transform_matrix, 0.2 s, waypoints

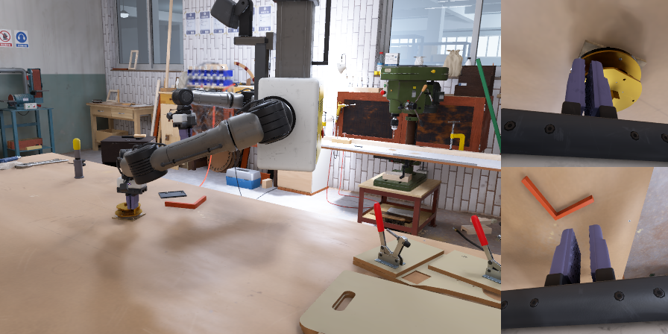R 490 -330 264, -8 3 -100, -34 -94 0, 14. L 578 4 61, 0 0 -100, 100 2 0, 5. Base. Camera -160 1422 557, 20 -95 -22, -98 -21 1
right matrix: 0.937 -0.341 -0.079 0.490 -0.340 -0.940 0.027 -0.330 -0.084 0.001 -0.996 0.264; gripper: 0.014
left matrix: -0.024 1.000 0.002 0.578 1.000 0.024 -0.002 0.004 -0.002 0.002 -1.000 0.061; gripper: 0.005
base: 0.000 0.000 0.000

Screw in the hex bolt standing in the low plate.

right matrix: 0.937 -0.342 -0.080 0.489 -0.340 -0.940 0.027 -0.330 -0.084 0.002 -0.996 0.264
left matrix: 0.432 0.902 0.001 0.585 0.902 -0.432 -0.003 0.002 -0.002 0.002 -1.000 0.060; gripper: 0.006
